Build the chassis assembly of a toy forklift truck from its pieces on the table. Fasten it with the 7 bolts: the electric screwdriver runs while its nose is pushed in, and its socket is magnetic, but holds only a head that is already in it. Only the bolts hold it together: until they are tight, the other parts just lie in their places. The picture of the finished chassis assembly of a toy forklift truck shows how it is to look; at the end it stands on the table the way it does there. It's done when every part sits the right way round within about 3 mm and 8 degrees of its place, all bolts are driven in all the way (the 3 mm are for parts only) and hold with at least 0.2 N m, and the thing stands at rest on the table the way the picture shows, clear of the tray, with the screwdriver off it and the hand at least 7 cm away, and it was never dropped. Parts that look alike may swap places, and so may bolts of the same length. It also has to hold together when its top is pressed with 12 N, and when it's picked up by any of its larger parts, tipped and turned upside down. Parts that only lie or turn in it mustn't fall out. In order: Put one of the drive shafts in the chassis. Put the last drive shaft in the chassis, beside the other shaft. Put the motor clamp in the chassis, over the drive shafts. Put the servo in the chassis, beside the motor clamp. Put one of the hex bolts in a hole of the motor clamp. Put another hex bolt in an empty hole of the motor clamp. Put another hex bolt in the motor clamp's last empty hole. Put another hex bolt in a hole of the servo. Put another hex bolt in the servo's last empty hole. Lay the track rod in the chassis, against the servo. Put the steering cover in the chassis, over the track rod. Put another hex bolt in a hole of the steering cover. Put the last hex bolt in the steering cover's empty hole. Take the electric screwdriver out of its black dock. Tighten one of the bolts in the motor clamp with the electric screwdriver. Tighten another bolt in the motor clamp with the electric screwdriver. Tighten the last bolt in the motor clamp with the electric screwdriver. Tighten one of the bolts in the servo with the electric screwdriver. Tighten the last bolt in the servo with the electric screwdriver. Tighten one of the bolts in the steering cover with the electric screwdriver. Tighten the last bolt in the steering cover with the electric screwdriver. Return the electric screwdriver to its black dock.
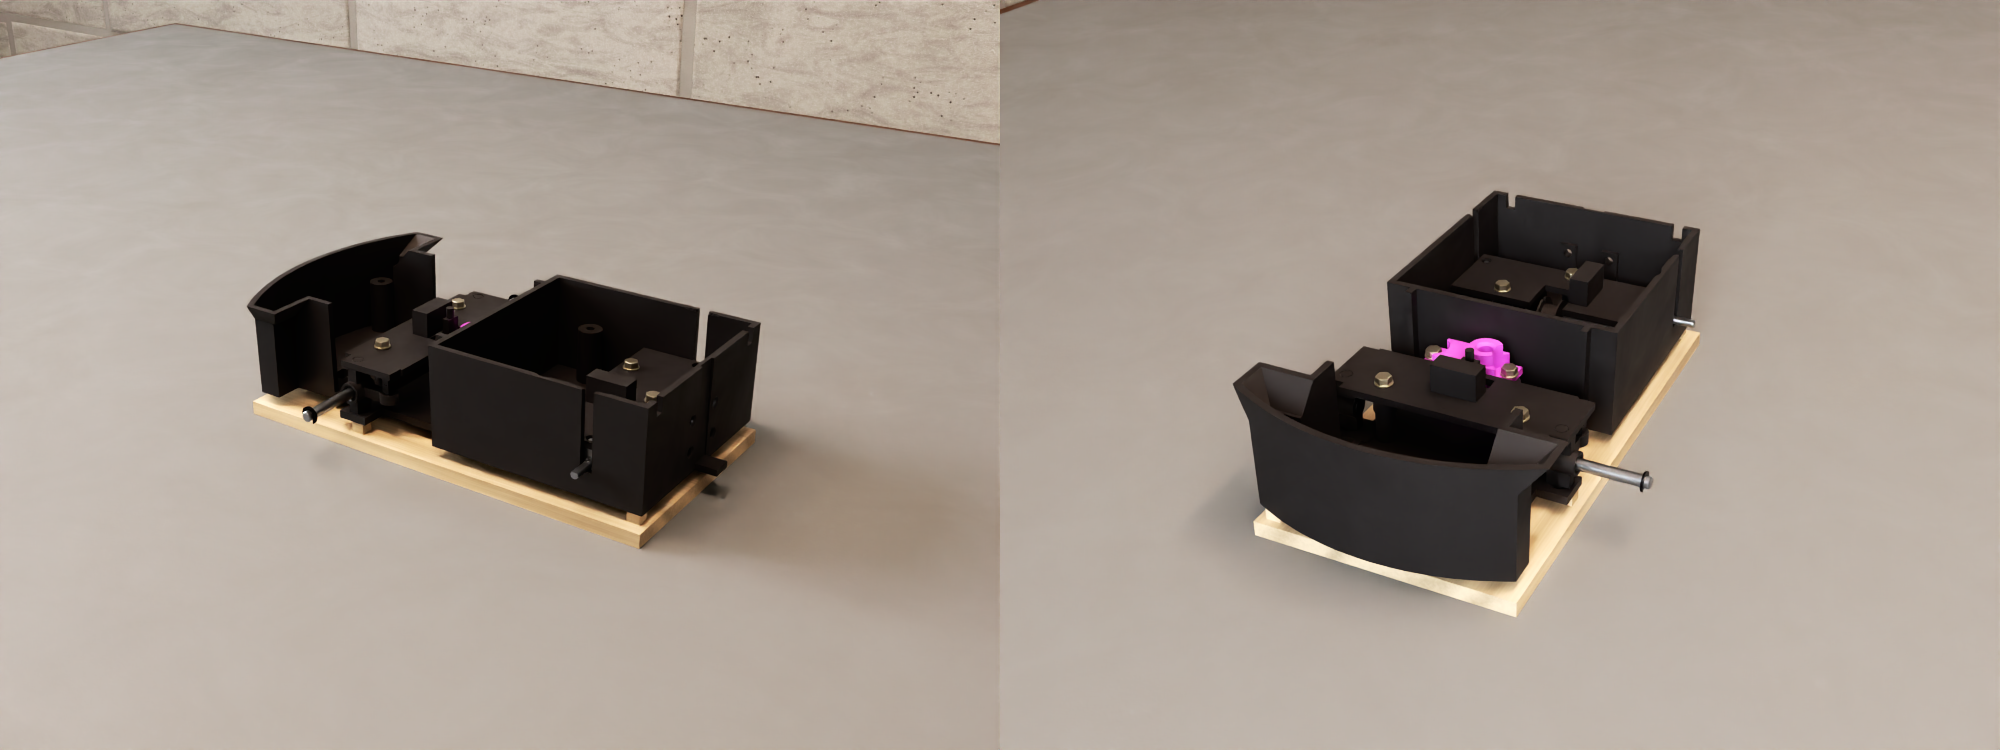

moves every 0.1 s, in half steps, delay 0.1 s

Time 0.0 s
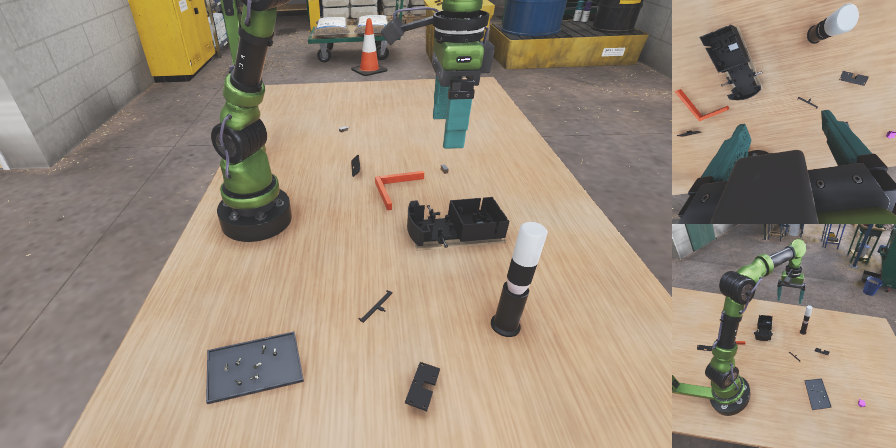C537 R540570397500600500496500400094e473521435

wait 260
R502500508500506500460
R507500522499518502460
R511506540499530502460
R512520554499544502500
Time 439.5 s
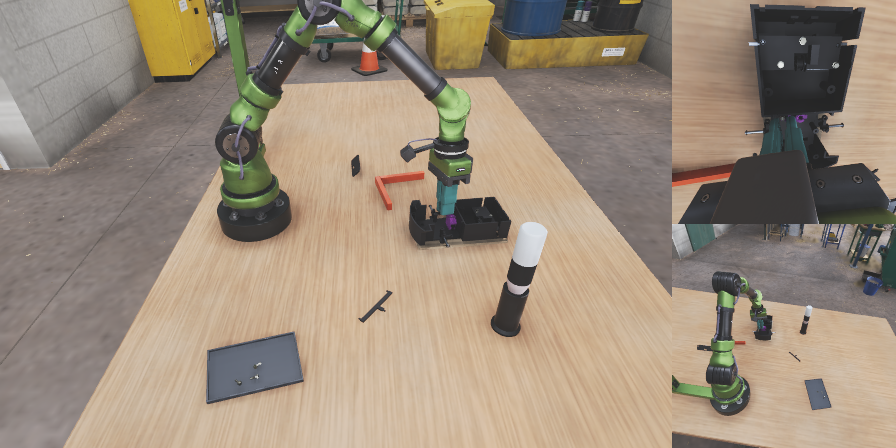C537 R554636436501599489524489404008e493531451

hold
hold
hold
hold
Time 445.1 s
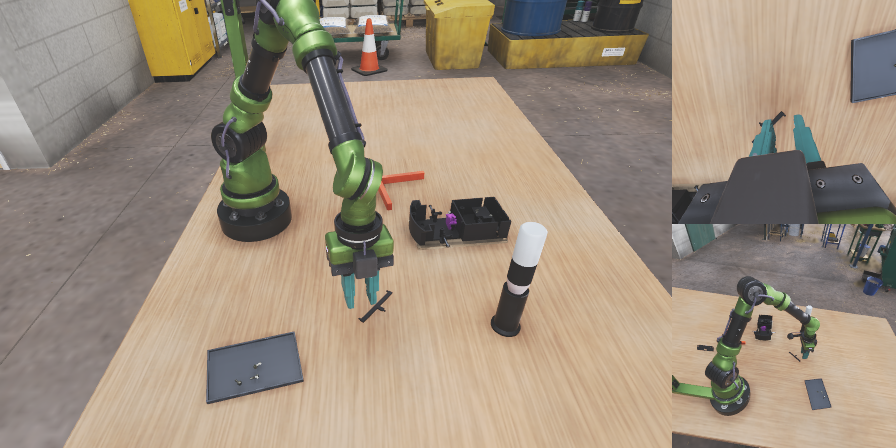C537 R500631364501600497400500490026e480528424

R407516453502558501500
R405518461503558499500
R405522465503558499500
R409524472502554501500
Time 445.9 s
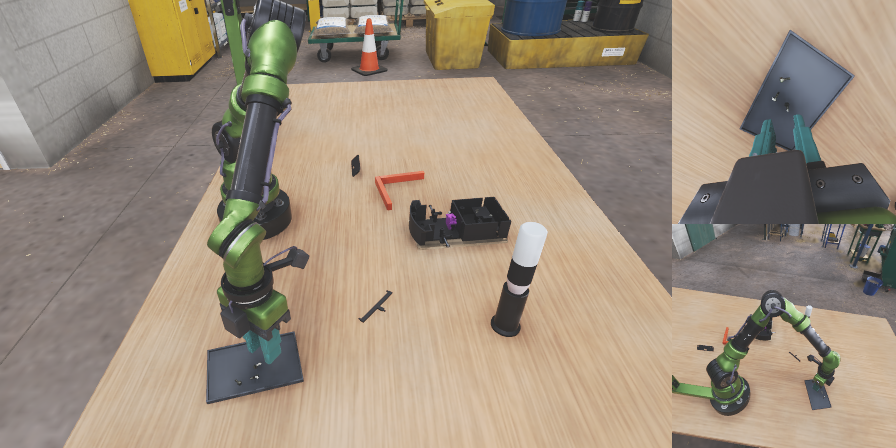C537 R464640350500600500421500562026e478535409

hold
hold
R502500501
hold
hold
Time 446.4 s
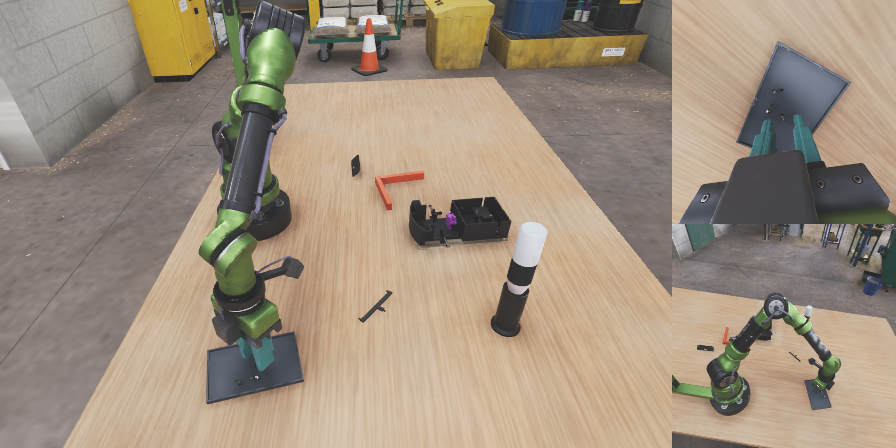C537 R463642349500600500423500564026e478535408

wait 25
R500504500500500500486
R501510498
R503514499
R503512499500498500500
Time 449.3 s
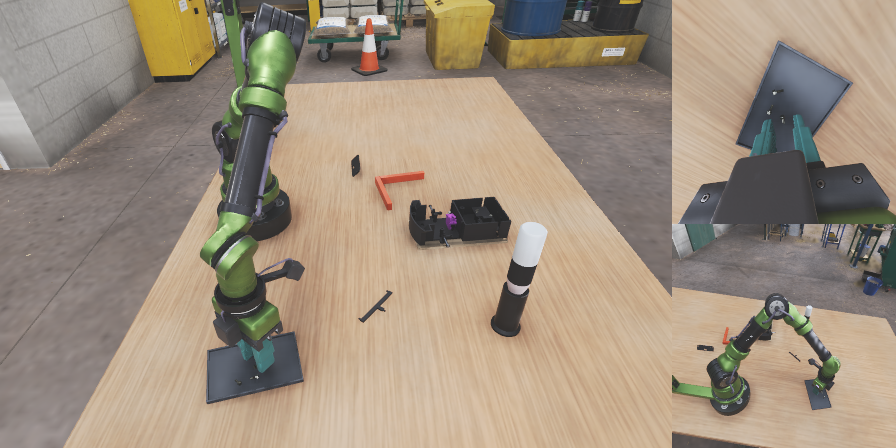C537 R463644349500600500423500564018e478536407

R501508498
hold
R500502500
hold
R500502500500500500488
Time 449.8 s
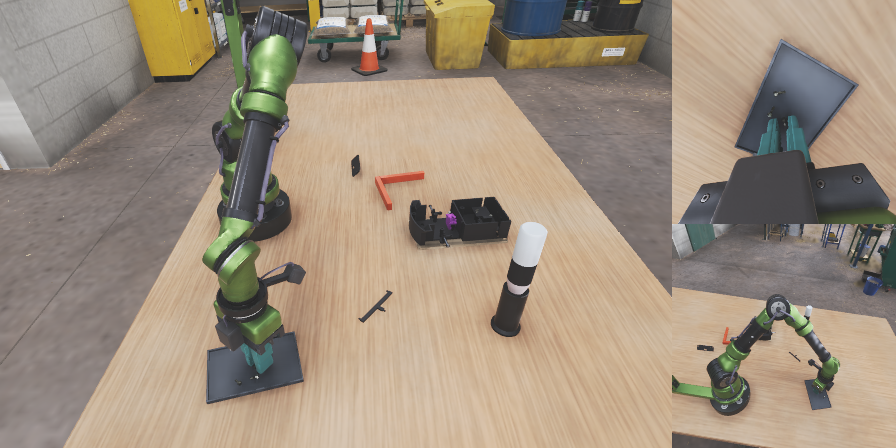C537 R464645349500600500422500563012e478537406

hold
hold
hold
hold
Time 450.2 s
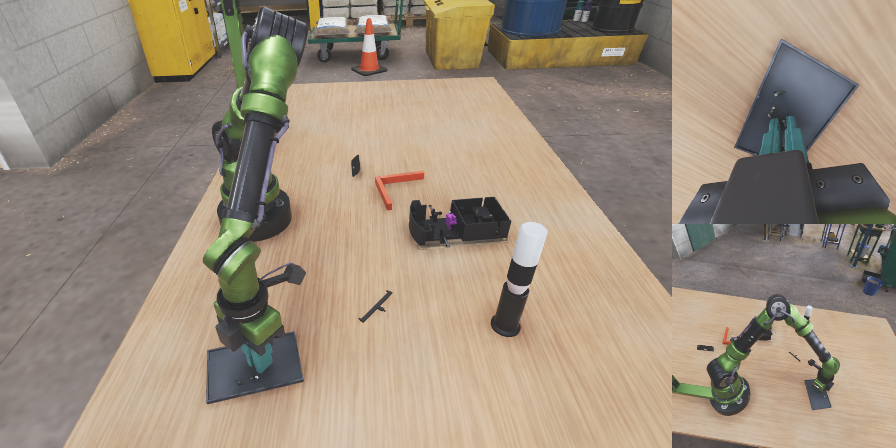C537 R464645349500600500422500563006e478537406

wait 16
R500498500
R500492500
R500484500
R502474501
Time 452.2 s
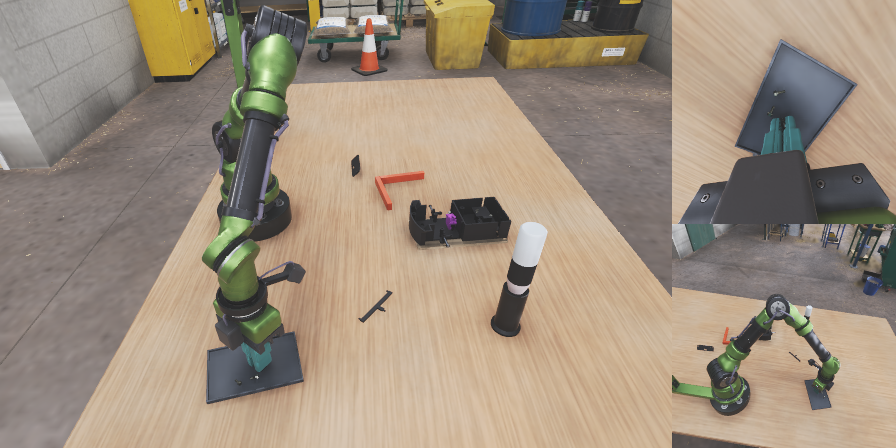C537 R463644349500600500422500563006e478537407

R513466505500492500500
R540458515500476500500
R564456525502460501500
R580462536502446501500
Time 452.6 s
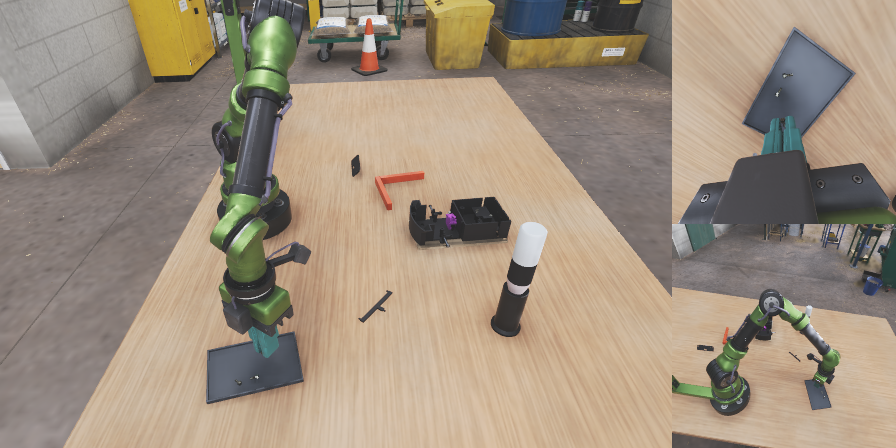C537 R469636351500600499415500553006e478533412

R590468544500438500500
R595474555500436500500
R596478563502434501500
R592484565503432499500
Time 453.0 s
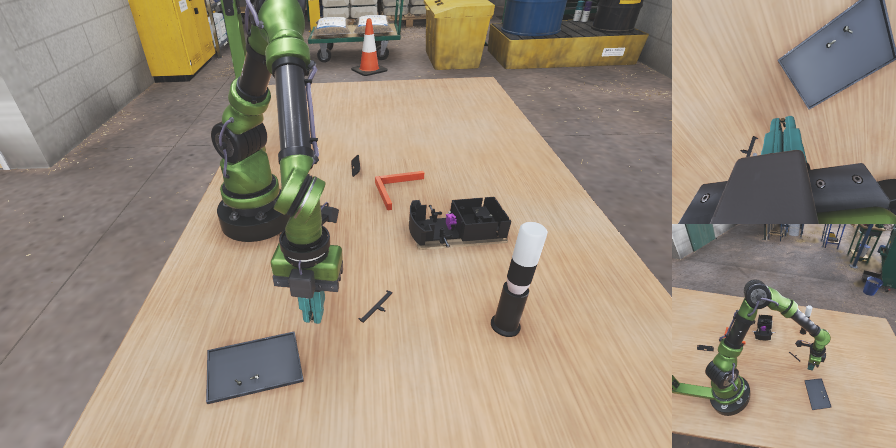C537 R491629363499600499400499504006e477526425

R586486569503432499500
R580488575500432500500
R577488582500432500500
R572490586501430498500
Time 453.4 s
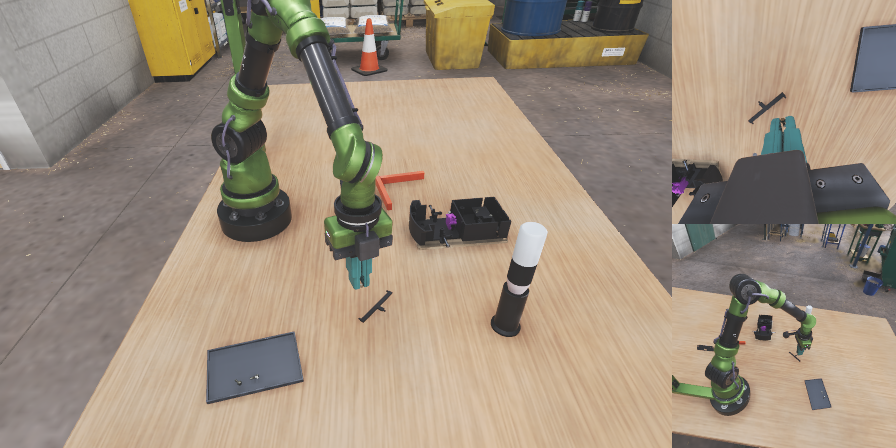C537 R507627377499600499408499460006e477524431

R564492589503430499500
R557496592500430500500
R551500595500430500500
R546500600500428500500
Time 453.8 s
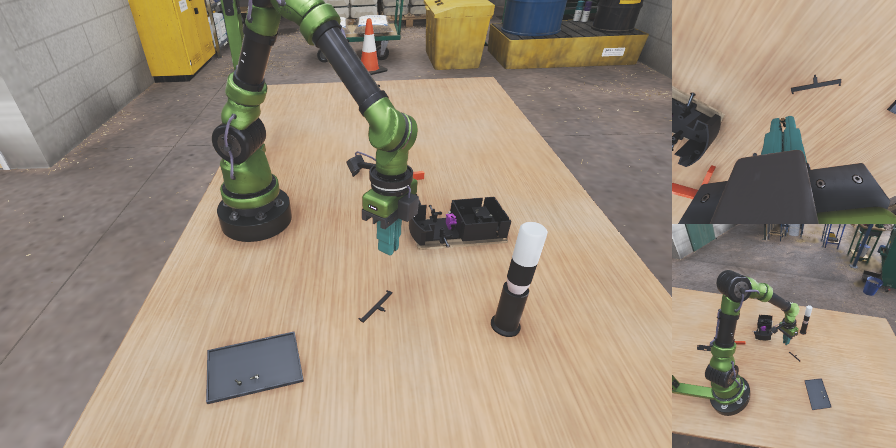C537 R520625396500600500441499420006e475521438

R542498604502428501500
R533498608503430499500
R524500608503430499500
R516500606500428500500
